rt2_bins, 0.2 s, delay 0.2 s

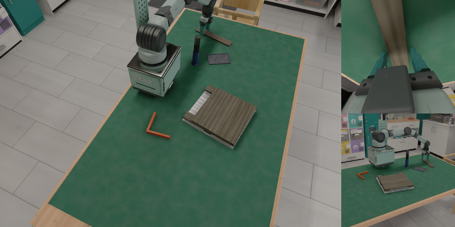R 94 608 22, 0 0 -100, -25 -97 0, 66. Camera 463 -848 1108, -23 51 -83, 91 41 0

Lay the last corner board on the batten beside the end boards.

0 128 127 127 128 128 128 75
